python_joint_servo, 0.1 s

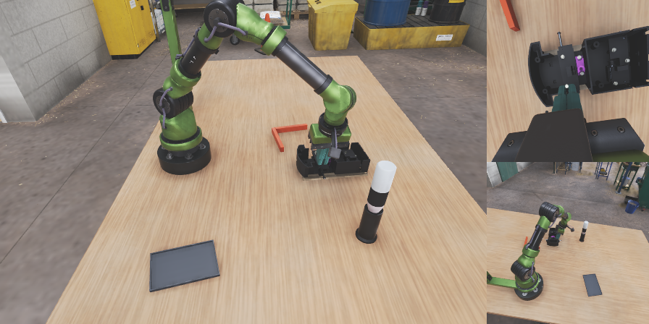R joints 30 36 14 94 -11 68 -138, 425 -97 67, -4 27 -96, 99 11 0, 5. Camera 260 -793 579, -7 80 -60, 100 5 -5
arm.servo_j([0.520, 0.632, 0.236, 1.640, -0.194, 1.183, -2.405])
arm.gripper.move(0.005)

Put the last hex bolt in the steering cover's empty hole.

arm.servo_j([0.522, 0.635, 0.237, 1.645, -0.191, 1.175, -2.404])
arm.gripper.move(0.000)
